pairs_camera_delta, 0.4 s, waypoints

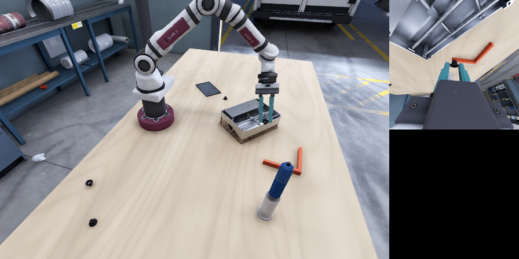R 274 -38 751, 1 99 14, 97 3 -25, 23. Camera 591, 0 -75 -66

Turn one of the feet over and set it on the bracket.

position x=+75 y=-52 z=+44 rotation rx=-8.4 ry=-12.2 rz=-3.0 grip=-6
